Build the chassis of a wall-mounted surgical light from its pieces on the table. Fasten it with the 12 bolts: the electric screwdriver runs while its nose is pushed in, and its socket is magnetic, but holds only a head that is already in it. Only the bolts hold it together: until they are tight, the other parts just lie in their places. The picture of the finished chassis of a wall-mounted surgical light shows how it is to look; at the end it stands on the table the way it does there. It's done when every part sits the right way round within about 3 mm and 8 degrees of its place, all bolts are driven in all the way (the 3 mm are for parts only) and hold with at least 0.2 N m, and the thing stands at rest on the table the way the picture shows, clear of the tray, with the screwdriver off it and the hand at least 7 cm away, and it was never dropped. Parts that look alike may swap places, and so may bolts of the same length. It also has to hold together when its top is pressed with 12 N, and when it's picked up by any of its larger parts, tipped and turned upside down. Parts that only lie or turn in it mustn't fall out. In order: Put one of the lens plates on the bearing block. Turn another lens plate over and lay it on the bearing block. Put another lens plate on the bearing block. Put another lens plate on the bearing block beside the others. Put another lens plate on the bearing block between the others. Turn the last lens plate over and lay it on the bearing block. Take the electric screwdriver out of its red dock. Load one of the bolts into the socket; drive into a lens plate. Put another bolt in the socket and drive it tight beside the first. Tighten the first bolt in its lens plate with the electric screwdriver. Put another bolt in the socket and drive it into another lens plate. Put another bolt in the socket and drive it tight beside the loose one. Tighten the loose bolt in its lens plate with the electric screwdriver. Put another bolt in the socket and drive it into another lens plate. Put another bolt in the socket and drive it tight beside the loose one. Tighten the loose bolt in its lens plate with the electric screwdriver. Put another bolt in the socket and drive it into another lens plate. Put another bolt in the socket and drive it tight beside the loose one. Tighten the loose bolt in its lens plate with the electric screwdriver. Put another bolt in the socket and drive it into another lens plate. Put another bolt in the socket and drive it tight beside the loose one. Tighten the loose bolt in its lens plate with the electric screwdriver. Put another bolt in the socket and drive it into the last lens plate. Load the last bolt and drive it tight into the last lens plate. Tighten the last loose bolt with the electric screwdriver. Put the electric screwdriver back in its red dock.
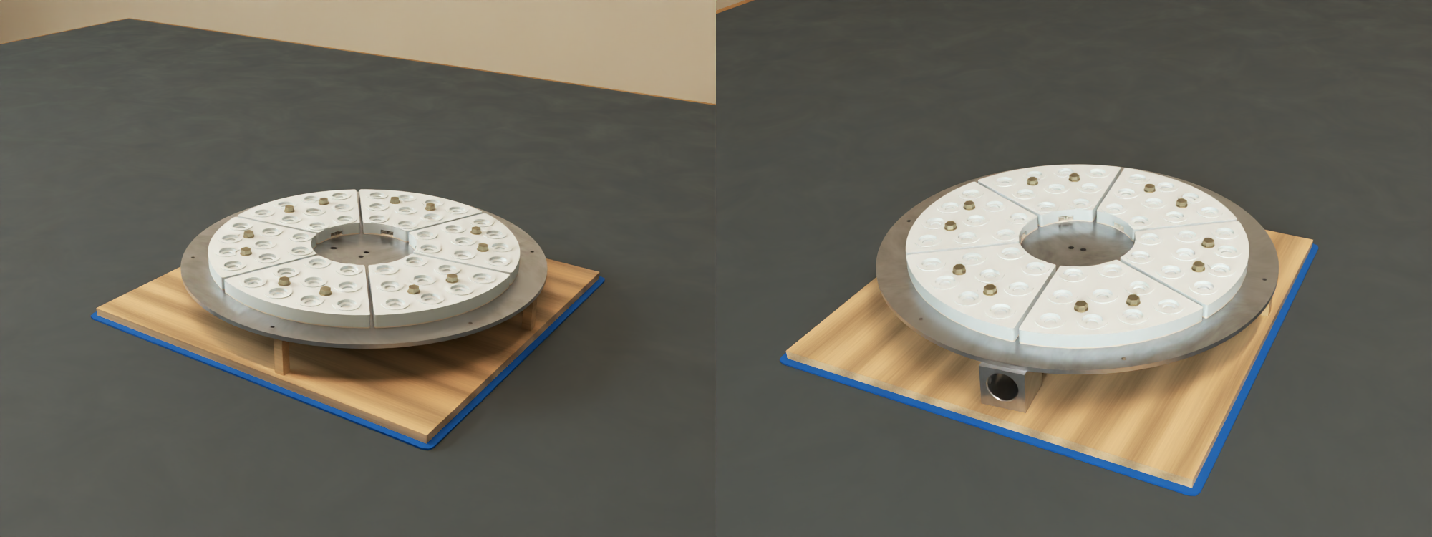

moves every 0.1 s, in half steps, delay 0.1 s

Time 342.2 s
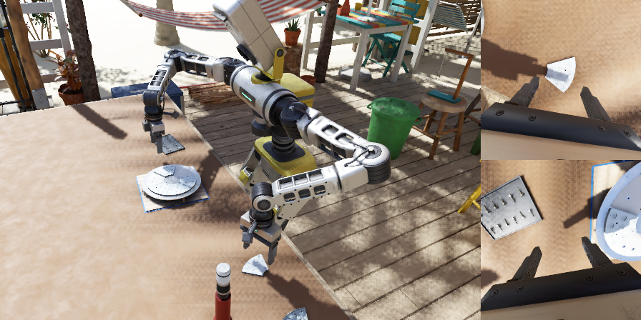C534 R422698571499600500547501412077e434630641 L523704437501600500424501565080e590624444

L501504498
hold
hold
L500500500
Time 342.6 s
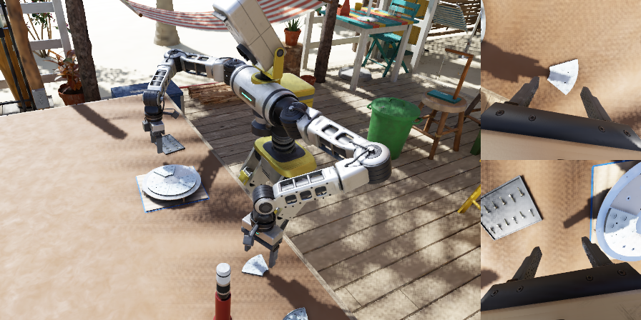C534 R422698571499600500547501412077e434630641 L523705436501600500424501565080e589624444

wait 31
L500506500
L498512499
L496520499
L494526498500502500500
L494530498
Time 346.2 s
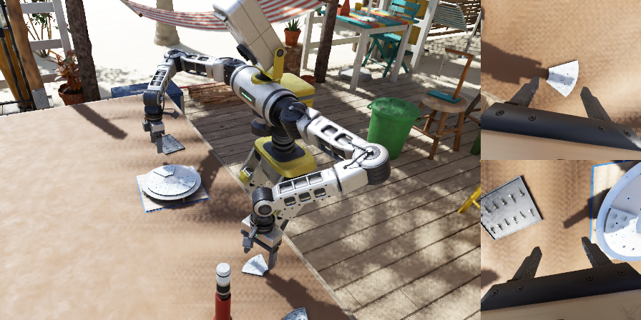C534 R422698571499600500547501412077e434630641 L523708436501600500425501566080e588625443

L496530499
L496524499
L498518499
L500512500
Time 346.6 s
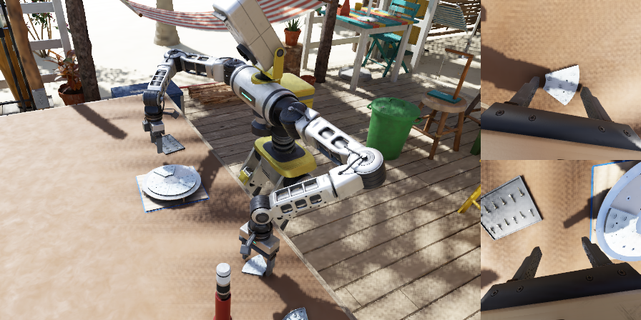C534 R422698571499600500547501412077e434630641 L522714436501600500425501566080e585627441

L500506500
hold
hold
L500500500500500500460
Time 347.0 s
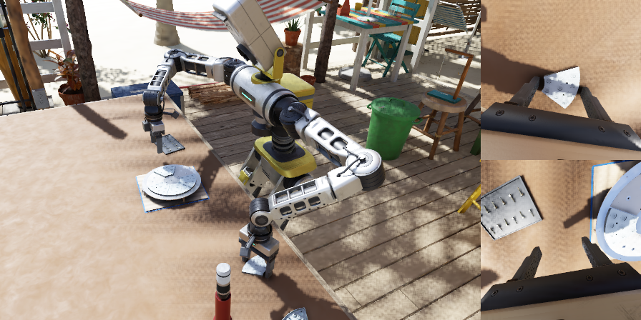C534 R422698571499600500547501412077e434630641 L522715436501600500425501566080e585627441

L500500500500500500460
L500500500500500500460
L500500500500500500490
L500500500500500500490
L500500500500500500490
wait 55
R497500503 L502496501
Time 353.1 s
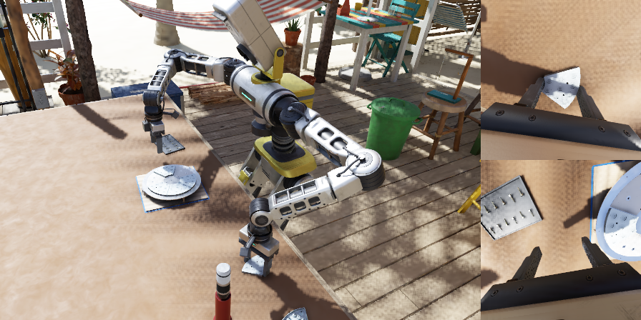C534 R422698571499600500547501412077e434630641 L522715436501600500425501566063e585627441

R495500509 L502492501
R491500518 L497488503
R488500525 L490484509500498500500
R484502530 L482482519500496500500
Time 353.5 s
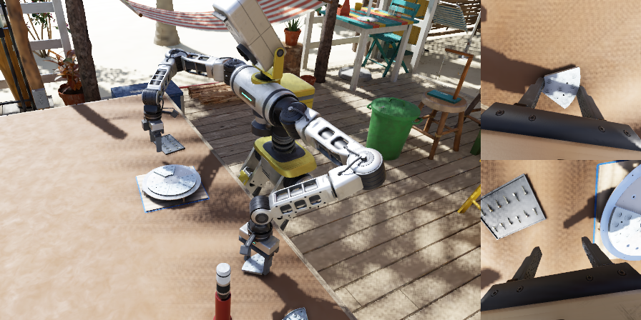C534 R420698575499600500547501412077e435630644 L521713437501600500425501566063e585627441

R483502532 L472480528500494500500
R483500534 L460480538500492500500
R483500532 L451482550502490501500
R486500525 L441486559502488501500
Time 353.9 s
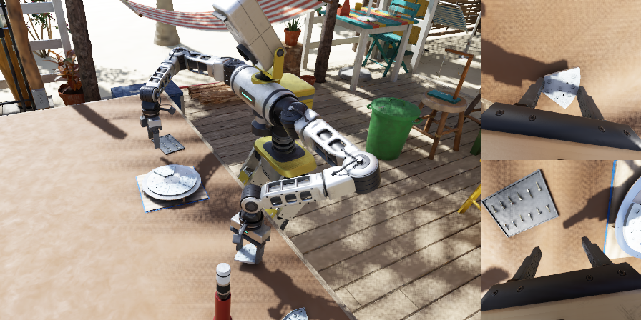C534 R416698582499600500547501412077e439630649 L513709445500600500421500561063e580630439

R491500518 L434490565500486500500
R494500510 L430492570500486500500e421534478
L430492571500486500500
L430492570500484500500
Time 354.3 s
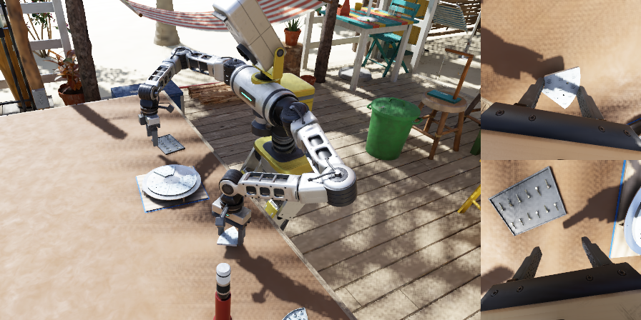C534 R415698585499600500547501412077e440630651 L497706460501600500415501552063e563638434

L431494572500484500500
L430494571501484503500
L428494571501484503500e397524512
Re500494500 L428492571500486500500
